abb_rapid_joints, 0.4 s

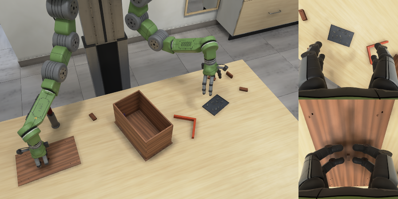R joints 35 17 38 22 150 89 -64, 490 -499 778, 0 -6 -100, -100 -6 1, 20, tips 18 -18 130, 18 18 130, -18 18 130, -18 -18 130. L joints 35 -16 64 66 136 124 -129, 457 470 966, 20 17 -96, 64 -77 0, 126, tips 18 74 147, 18 -74 147, -18 -74 147, -18 74 147. Torso joints 774. Base. Camera 1259 -200 1988, -61 22 -76, 34 94 0
T_ROB_R: MoveAbsJ [34.8,17.0,37.8,22.4,150.3,89.3,-63.7], vmax, fine, tool0;
T_ROB_R: g_MoveTo 19.8;
T_ROB_R: Set_thumb [18.4,-18.2,130.3];
T_ROB_R: Set_index [18.4,17.6,130.4];
T_ROB_R: Set_middle [-18.4,17.6,130.5];
T_ROB_R: Set_ring [-18.4,-17.9,130.3];
T_ROB_L: MoveAbsJ [35.2,-15.5,64.0,66.3,135.5,123.8,-128.8], vmax, fine, tool0;
T_ROB_L: g_MoveTo 126.1;
T_ROB_L: Set_thumb [18.4,74.0,146.6];
T_ROB_L: Set_index [18.4,-74.1,146.5];
T_ROB_L: Set_middle [-18.4,-74.1,146.5];
T_ROB_L: Set_ring [-18.4,74.1,146.5];
Set_torso [774.1];
Set_base [0.0,0.0,0.0];

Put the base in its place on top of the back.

T_ROB_R: MoveAbsJ [34.8,18.5,35.0,22.0,151.3,86.7,-62.6], vmax, fine, tool0;
T_ROB_R: g_MoveTo 19.6;
T_ROB_R: Set_thumb [18.4,-18.0,131.1];
T_ROB_R: Set_index [18.4,17.1,130.5];
T_ROB_R: Set_middle [-18.4,17.3,130.3];
T_ROB_R: Set_ring [-18.4,-17.3,130.4];
